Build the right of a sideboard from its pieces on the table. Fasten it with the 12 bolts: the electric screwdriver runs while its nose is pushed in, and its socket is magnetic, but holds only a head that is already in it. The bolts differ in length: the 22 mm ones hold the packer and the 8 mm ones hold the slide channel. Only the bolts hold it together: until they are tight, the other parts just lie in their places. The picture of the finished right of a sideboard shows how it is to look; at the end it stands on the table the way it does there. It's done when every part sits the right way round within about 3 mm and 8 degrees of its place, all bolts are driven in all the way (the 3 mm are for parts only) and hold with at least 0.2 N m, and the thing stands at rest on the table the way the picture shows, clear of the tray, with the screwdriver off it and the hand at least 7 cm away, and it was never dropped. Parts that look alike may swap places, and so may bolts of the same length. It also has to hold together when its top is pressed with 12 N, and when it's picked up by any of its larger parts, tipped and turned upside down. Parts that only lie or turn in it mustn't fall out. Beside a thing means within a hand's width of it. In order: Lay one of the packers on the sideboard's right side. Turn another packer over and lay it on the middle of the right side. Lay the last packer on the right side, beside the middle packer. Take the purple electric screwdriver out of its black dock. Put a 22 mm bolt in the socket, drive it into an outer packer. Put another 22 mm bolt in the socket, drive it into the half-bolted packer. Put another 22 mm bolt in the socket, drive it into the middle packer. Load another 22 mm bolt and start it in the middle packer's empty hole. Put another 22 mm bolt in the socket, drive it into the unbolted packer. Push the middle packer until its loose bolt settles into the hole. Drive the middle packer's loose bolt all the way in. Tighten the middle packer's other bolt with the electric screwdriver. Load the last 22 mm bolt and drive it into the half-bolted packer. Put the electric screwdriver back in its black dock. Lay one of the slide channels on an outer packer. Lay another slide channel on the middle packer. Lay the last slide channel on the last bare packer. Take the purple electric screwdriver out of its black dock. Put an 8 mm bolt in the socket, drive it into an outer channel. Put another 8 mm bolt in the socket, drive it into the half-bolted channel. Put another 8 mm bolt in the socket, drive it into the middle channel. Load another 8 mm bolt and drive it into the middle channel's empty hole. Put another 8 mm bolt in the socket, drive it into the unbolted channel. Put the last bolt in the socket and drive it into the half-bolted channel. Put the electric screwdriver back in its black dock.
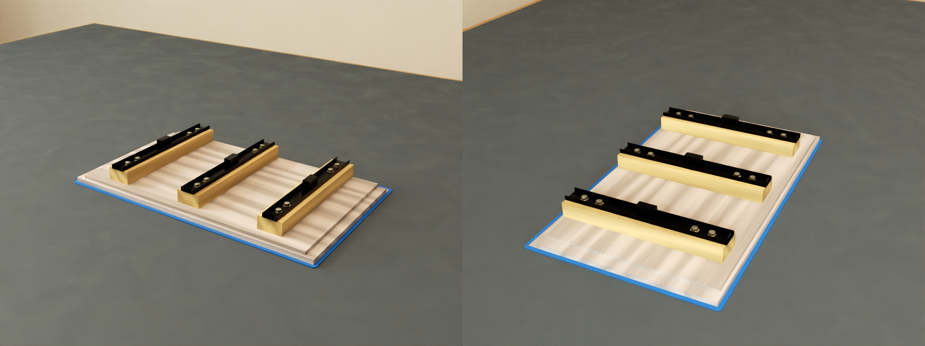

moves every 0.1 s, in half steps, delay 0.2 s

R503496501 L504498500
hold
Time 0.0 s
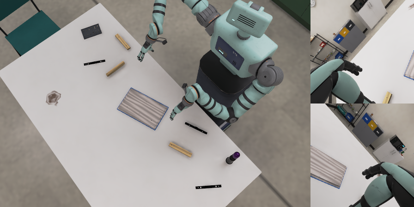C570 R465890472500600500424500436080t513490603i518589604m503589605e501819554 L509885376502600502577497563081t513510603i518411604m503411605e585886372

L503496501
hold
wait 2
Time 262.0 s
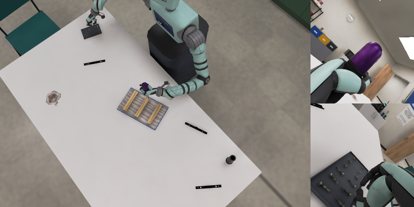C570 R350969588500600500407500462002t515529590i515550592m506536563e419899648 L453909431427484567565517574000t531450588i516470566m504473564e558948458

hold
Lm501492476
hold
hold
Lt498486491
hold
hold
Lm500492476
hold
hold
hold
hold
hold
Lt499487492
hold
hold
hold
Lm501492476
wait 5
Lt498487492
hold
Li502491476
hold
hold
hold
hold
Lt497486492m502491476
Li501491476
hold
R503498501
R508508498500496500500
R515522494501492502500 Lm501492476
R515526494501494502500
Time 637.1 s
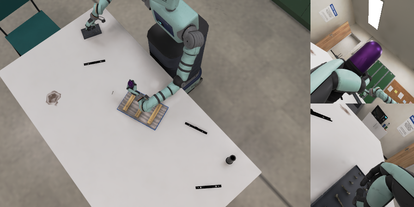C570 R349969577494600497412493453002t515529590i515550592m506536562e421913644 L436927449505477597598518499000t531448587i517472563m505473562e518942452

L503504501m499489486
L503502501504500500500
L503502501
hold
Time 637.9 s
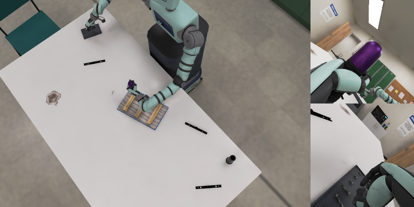C570 R349969577494600497412493453002t515529590i515550592m506536562e421913644 L436928449505478597598518499000t531448587i516472563m504473562e517942452

L503504501
Li500489478
hold
L502504499m501489486
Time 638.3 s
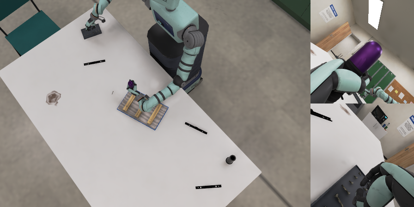C570 R349969577494600497412493453002t515529590i515550592m506536562e421913643 L436928449505478597598518499000t531448587i516472563m504473562e517943452

hold
hold
hold
Li501490478
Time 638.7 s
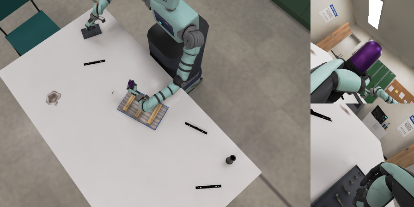C570 R349969577494600497412493453002t515529590i515550592m506536562e421913643 L436928449505478597598518499000t531448587i516472563m505473562e517942452

hold
hold
Lm500489486
hold
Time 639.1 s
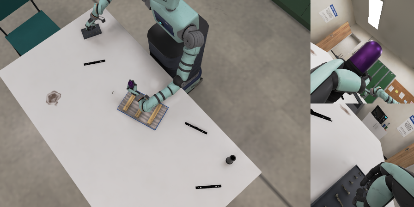C570 R349969577494600497412493453002t515529590i515550592m506536562e421913643 L436928449505478597598518499000t531448587i516472563m505473562e517942452

hold
hold
Lm499489486
hold
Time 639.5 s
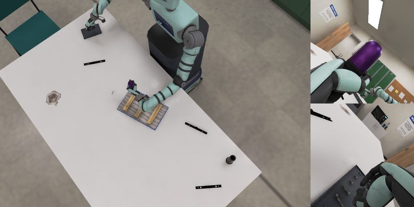C570 R349969577494600497412493453002t515529590i515550592m506536562e421913643 L436928449505478597598518499000t531448587i516472563m505473562e517942452

hold
hold
hold
hold
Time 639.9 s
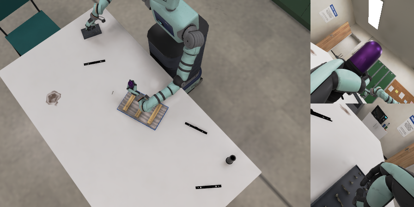C570 R349969577494600497412493453002t515529590i515550592m506536562e421913643 L436928449505478597598518499000t531448587i516472563m504473562e517942452

hold
hold
hold
hold
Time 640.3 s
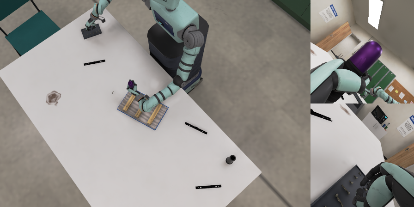C570 R349969577494600497412493453002t515529590i515550592m506536562e421913643 L436928449505478597598518499000t531448587i516472563m504473562e517942452

Lm500489487
hold
hold
hold
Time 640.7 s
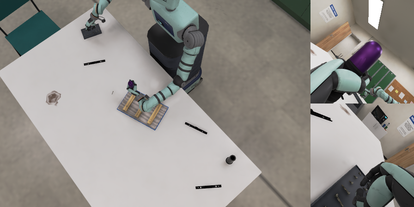C570 R349969577494600497412493453002t515529590i515550592m506536562e421913643 L436928449505478597598518499000t531448587i516472563m504473562e517942452

Li501490478m501489486
hold
hold
L503506501
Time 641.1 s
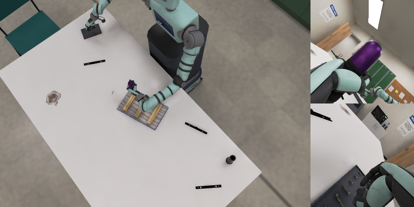C570 R349969577494600497412493453002t515529590i515550592m506536562e421913643 L436928449505478597598518499000t531448587i516472563m505473562e517942452

Lm500489486
L503504501
hold
hold
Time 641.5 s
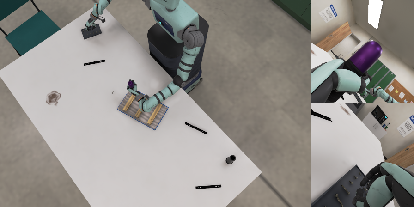C570 R349969577494600497412493453002t515529590i515550592m506536562e421913643 L436928449505478598598518499000t531448587i516472563m505473562e517942452

hold
hold
hold
Lm499489486
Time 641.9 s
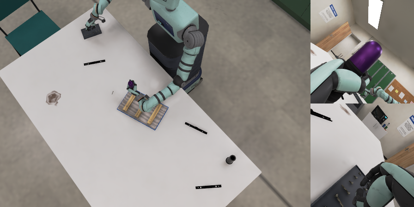C570 R349969577494600497412493453002t515529590i515550592m506536562e421913643 L436928449505478597598518499000t531448587i516472563m505473562e517942452

Le507494489
hold
hold
hold
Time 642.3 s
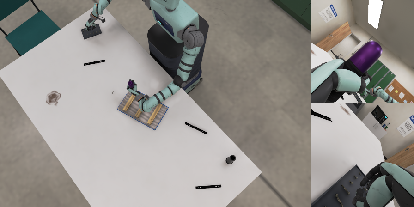C570 R349969577494600497412493453002t515529590i515550592m506536562e421913643 L436928449505478597598518499000t531448587i516472563m504473562e519941450

Lm500489486
hold
hold
hold
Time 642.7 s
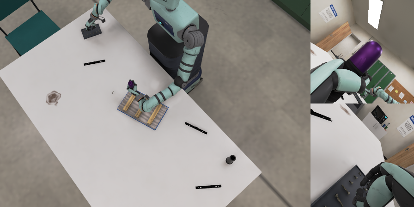C570 R349969577494600497412493453002t515529590i515550592m506536562e421913643 L436928449505478597598518499000t531448587i516472563m504473562e519941450

hold
hold
hold
hold
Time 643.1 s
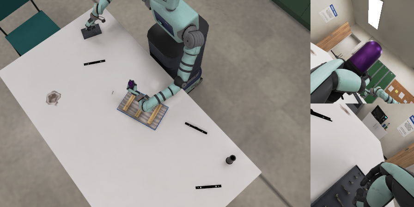C570 R349969577494600497412493453002t515529590i515550592m506536562e421913643 L436928449505478597598518499000t531448587i516472563m504473562e519941450

hold
hold
L501500502
L500494500
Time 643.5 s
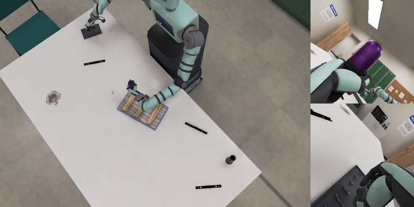C570 R349969577494600497412493453002t515529590i515550592m506536562e421913643 L436928449505478597598518499000t531448587i516472563m504473562e519941450

L502492499504502500500m501489486e492506509
L503494501
hold
hold
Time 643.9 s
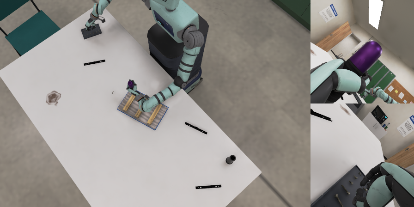C570 R349969577494600497412493453002t515529590i515550592m506536562e421913644 L436927449505478597598518499000t531448587i516472563m505473562e518942450

Lm500489486
hold
L501498502
hold
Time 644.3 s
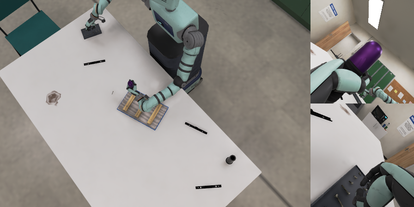C570 R349969577494600497412493453002t515529590i515550592m506536562e421913644 L436927449505477597598518499000t531448587i516472563m505473562e518942451

hold
hold
hold
hold
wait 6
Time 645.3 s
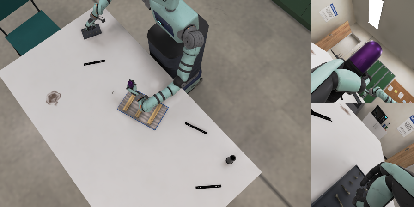C570 R349969577494600497412493453002t515529590i515550592m506536562e421913644 L436927449505477597598518499000t531448587i516472563m505473562e518942451

hold
L503500501m499489486
L503502501501498502500
L503502501
L503502501503500501500m500489486
L503504501
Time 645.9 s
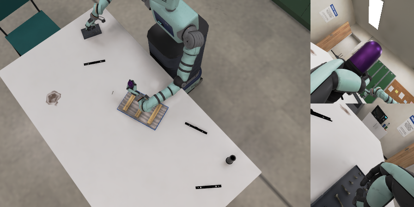C570 R349969577494600497412493453002t515529590i515550592m506536562e421913644 L436928449504478597598518500000t531448587i516472563m504473562e518942451

hold
L501502502505500502500
L501502502
L503504501
